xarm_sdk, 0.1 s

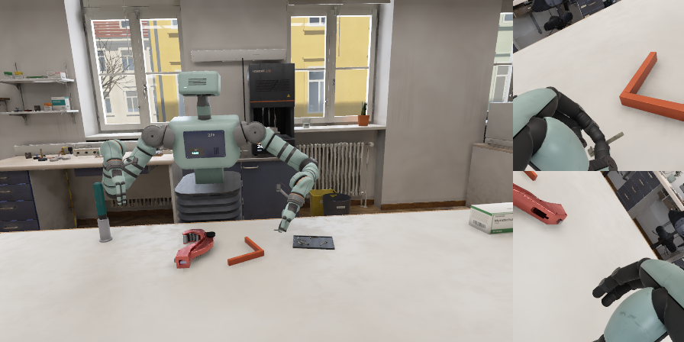R 405 -286 177, 0 0 -100, 94 35 0, 56, tips 13 5 104, 18 73 105, 3 74 105. L 493 296 52, -6 -42 -91, -99 14 0, 0, tips 15 -33 90, 16 -45 91, 6 -36 57. Base. Camera 1520 168 515, -97 5 -22, 6 100 -3
right.set_servo_cartesian([404.9, -286.0, 177.0, -179.9, 0.2, 110.5])
right.set_gripper_position(590)
right.move_thumb(12.7, 4.9, 104.4)
right.move_index(17.6, 73.1, 105.3)
right.move_middle(2.9, 73.9, 105.3)
left.set_servo_cartesian([492.9, 296.0, 52.0, 179.7, -25.0, -98.0])
left.set_gripper_position(0)
left.move_thumb(14.9, -33.3, 89.7)
left.move_index(15.7, -45.5, 91.1)
left.move_middle(5.5, -36.4, 57.1)
base.move(0.0, 0.0, 0.0)

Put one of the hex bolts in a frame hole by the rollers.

right.set_servo_cartesian([405.0, -285.9, 177.1, -179.9, 0.2, 110.6])
right.set_gripper_position(586)
right.move_thumb(12.9, 5.6, 104.3)
right.move_index(17.6, 72.8, 105.3)
left.set_servo_cartesian([492.8, 295.7, 55.7, 179.7, -24.9, -98.0])
left.move_thumb(15.0, -35.8, 88.2)
left.move_index(16.1, -44.1, 90.1)
left.move_middle(5.5, -36.4, 57.3)
